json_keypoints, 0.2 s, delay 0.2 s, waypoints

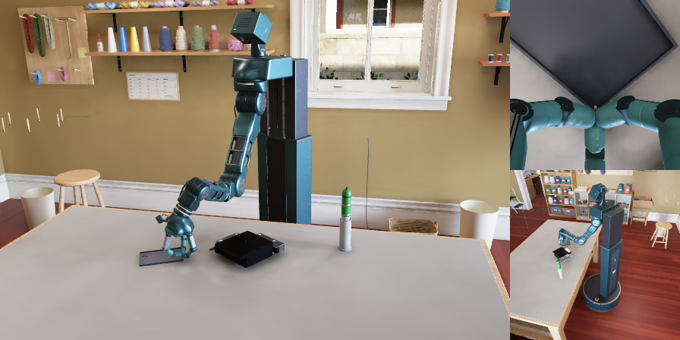R 568 137 776, 0 0 -100, -95 31 0, 1, tips 0 -9 135, 8 4 136, -8 5 137. Base. Camera 1427 1352 1548, -68 -67 -30, -70 71 -3
{"arm": {"points": [568.1, 137.1, 895.7, 578.4, 133.7, 775.7, 558.1, 140.3, 775.7], "thumb": [0.0, -8.9, 135.4], "index": [7.8, 4.5, 136.0], "middle": [-7.8, 4.5, 136.6]}, "base": [0.0, 0.0, 0.000]}

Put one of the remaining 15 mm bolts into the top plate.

{"arm": {"points": [568.3, 136.4, 895.4, 580.9, 132.6, 775.4, 555.5, 140.8, 775.4], "thumb": [0.0, -11.5, 135.6], "index": [10.2, 5.7, 136.0], "middle": [-10.1, 5.7, 136.7]}}
